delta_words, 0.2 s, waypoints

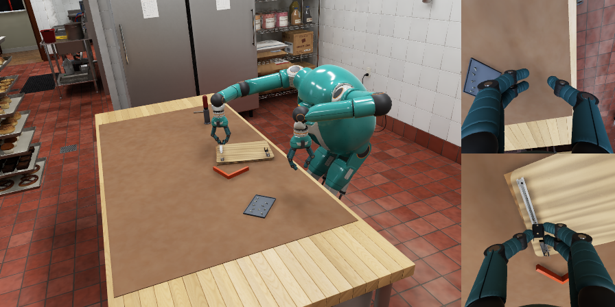R -111 823 1803, 1 100 -1, 98 -1 -18, 13, tips 0 -15 145, 12 15 147, -12 15 147. L 248 776 1390, 0 100 0, 100 0 7, 29, tips 0 24 145, 12 -22 146, -12 -23 146. Base. Camera 1669, -3 45 89, 100 7 0

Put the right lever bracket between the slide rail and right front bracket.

R left 3 down 6 near 26 ccw 11 close 13t500510496i500491497m500491497 L right 0 tipaway 0t500500500i500499500m500500500 B500500500
